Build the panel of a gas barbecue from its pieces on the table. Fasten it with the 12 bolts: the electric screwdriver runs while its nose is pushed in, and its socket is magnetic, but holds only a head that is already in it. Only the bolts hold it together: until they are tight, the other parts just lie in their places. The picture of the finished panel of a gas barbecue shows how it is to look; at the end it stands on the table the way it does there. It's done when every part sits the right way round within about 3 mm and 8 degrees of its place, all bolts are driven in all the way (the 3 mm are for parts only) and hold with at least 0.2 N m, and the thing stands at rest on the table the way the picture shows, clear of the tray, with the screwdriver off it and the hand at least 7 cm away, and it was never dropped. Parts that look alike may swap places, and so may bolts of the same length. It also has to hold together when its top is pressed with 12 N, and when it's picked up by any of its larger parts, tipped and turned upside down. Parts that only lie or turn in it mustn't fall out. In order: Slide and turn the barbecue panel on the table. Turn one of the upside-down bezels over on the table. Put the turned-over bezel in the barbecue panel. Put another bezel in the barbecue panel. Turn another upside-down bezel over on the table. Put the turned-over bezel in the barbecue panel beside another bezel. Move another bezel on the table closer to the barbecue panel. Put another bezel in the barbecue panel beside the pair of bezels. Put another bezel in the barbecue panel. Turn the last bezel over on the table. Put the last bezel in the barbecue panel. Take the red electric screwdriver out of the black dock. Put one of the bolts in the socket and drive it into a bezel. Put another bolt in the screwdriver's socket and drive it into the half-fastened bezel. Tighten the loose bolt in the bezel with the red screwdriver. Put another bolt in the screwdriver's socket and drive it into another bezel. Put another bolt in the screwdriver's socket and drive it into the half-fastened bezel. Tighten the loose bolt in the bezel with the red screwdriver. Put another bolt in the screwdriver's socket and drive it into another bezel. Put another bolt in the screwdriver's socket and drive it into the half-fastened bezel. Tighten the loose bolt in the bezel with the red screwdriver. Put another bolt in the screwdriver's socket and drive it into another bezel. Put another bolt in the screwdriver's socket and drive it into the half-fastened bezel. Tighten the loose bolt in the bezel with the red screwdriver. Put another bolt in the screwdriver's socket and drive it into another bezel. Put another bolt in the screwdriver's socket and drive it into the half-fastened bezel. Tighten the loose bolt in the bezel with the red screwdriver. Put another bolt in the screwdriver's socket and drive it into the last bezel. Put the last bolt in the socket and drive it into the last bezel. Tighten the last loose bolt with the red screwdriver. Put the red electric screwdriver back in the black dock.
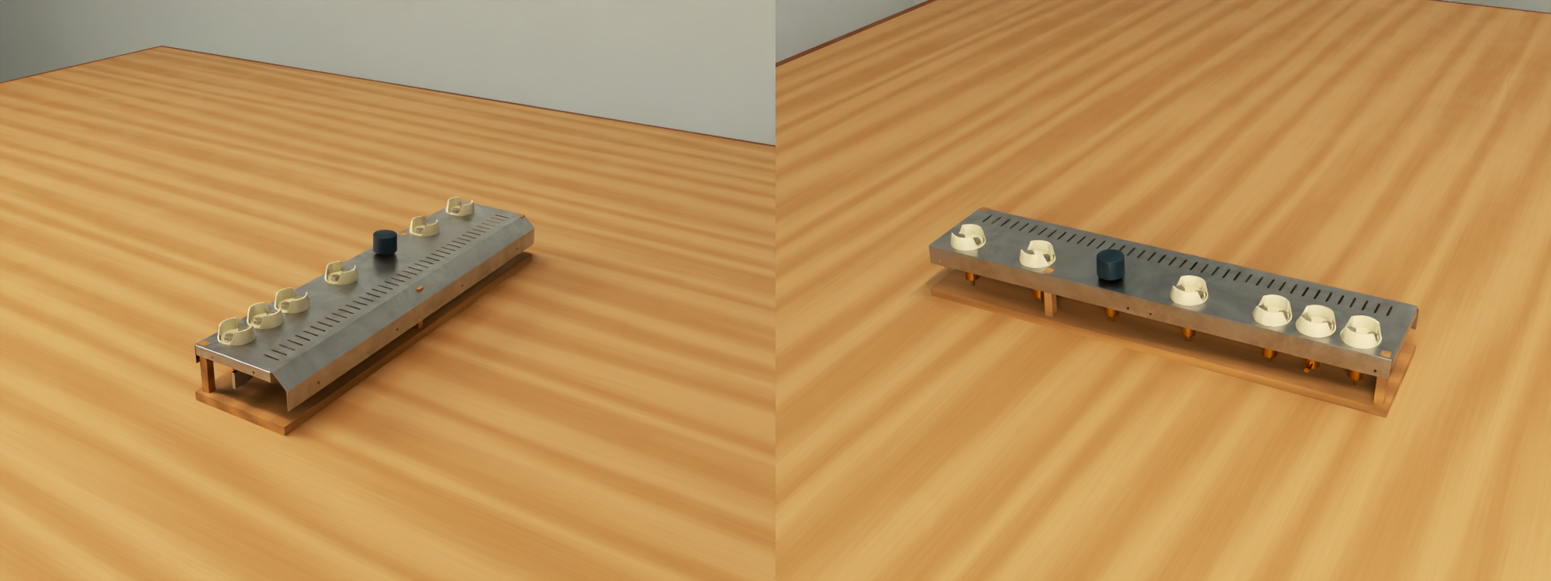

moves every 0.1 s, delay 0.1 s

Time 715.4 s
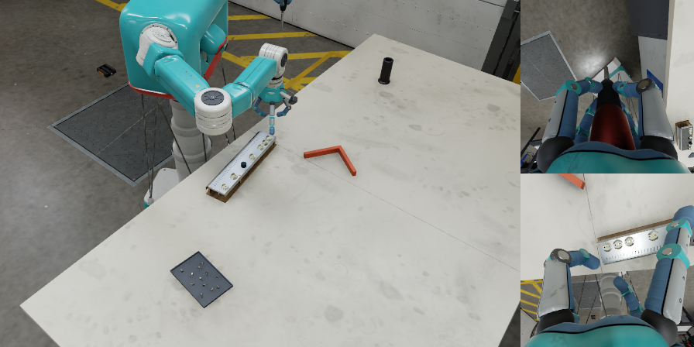C544 R515738562500600500400500497030t500478611i595500610m500522611r405500610e474687498 L522714717500600500599500485022t500519620i518500620m500483619r482500620e478656769

R501499506 L497497506i474503483m498523485r527503482 B495526603
R501499505 L500498505i474503483m498523485r527503482 B496528598
R498498501 L503498502i474503483m498523485r527503482 B496530592
R496498497500502500500 L506497499500502500500i474503483m498523486r527503482 B495533586
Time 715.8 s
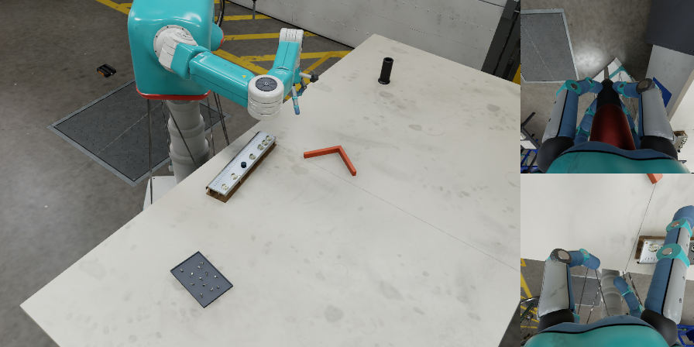C544 R528738587500600500405500470030t500478611i595500610m500522611r405500610e507688514 L493714738500600500599500512022t500519620i518500620m500483619r482500620e435654773

R495499496500503500500 L508498499500503500500i474503483m498523486r527503482 B494535581
R496499497 L507498501i474503483m498523485r527503482 B494537581
R497498500500501500500 L504498502501501500500i474503483m498523485r527503482 B495539580
R497498501500501500500 L502497503501501500500i474503483m498523486r527503482 B495541573
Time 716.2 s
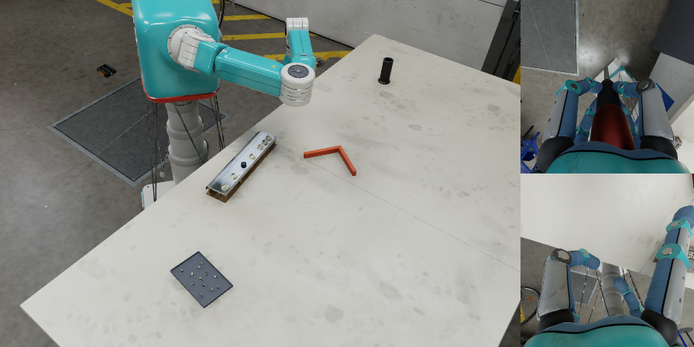C544 R533738605500600500412500453030t500478611i595500610m500522611r405500610e528688530 L471714747500600500595500530022t500519620i518500620m500483619r482500620e406656770

R496499495500502500500 L507497501500502500500i474503483m498523486r527503482 B495543558
R496499487500504500500 L515497497500504500500i474503483m498523486r527503482 B495545550
R496499489501504500500 L514498498500504500500i474503483m498523486r527503482 B495546550
R496499494500503500500 L510499501500503499500i474503483m498523486r527503482 B496547542
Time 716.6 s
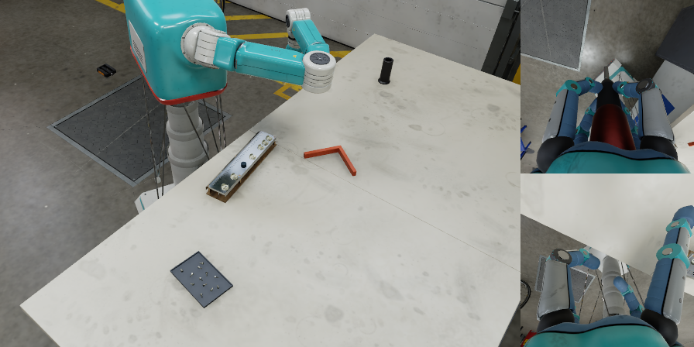C544 R534738618500600500419500442030t500478611i595500610m500522611r405500610e544688546 L454714752500600500591500542022t500519620i518500620m500483619r482500620e385658764

R496498493500503500500 L510498500500503499500i474503483m498523486r527503482 B496549531
R497498488500504500500 L515497499500504500500i474503483m498523486r527503482 B496551518
R498499485500505500500 L518497498500505500500i474503483m498523486r527503482e520506509 B496551514
R497498489 L511497498i474503483m498523486r527503482 B497551513
